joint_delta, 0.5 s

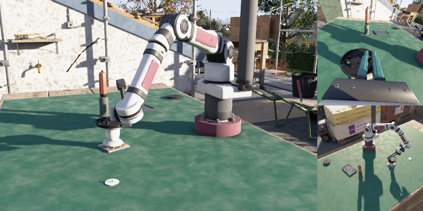R joints -33 67 75 -89 121 -70, 374 32 103, -13 -94 -30, -99 14 1, 10. Camera 615 1044 391, -33 -91 -24, -94 34 -1

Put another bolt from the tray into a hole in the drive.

R516436541518487513500
